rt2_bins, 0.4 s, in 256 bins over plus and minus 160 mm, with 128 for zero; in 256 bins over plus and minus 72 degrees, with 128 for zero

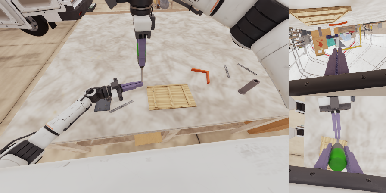R 521 -32 294, 0 2 -100, 100 3 0, 38. L 519 -22 138, 27 -96 -7, 96 27 0, 2. Base. Camera 141 -8 557, 56 -6 -82, -11 -99 0

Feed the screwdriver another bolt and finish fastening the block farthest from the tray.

0 128 128 128 128 128 128 199 128 127 136 128 128 128 244 128 128 128
